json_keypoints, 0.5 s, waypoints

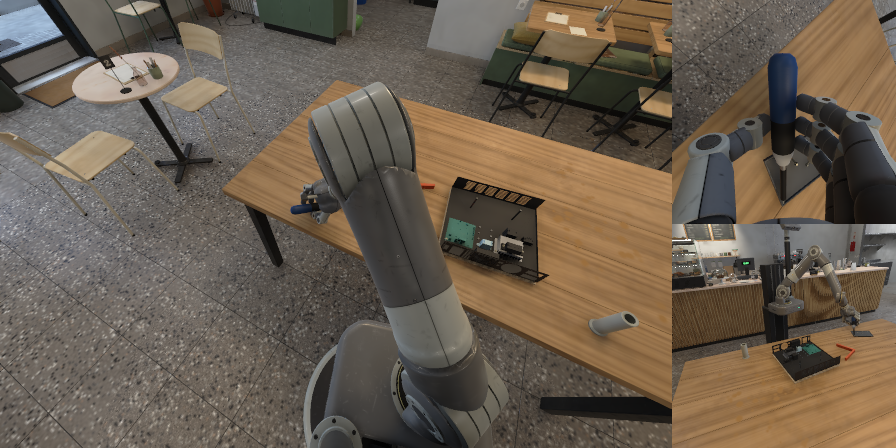R 547 368 60, 20 52 -83, 82 38 43, 26, tips 0 -26 176, 30 21 177, 0 23 178, -30 24 178. Base. Head 12 56. Camera 10 172 787, 55 12 -83, 21 -98 0
{"arm": {"points": [523.7, 305.7, 159.3, 528.7, 359.5, 49.8, 566.1, 376.8, 69.6], "thumb": [0.0, -26.4, 175.7], "index": [30.3, 21.3, 177.5], "middle": [0.0, 22.6, 177.6], "ring": [-30.3, 24.1, 177.9]}, "base": [0.0, 0.0, 0.000], "head": [0.209, 0.977]}

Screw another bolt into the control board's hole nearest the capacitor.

{"arm": {"points": [523.2, 310.8, 172.7, 534.7, 367.4, 66.3, 560.5, 378.9, 79.9], "thumb": [0.0, -3.0, 166.7], "index": [30.3, 9.1, 172.5], "middle": [0.0, 7.5, 171.6], "ring": [-30.3, 10.1, 173.7]}}
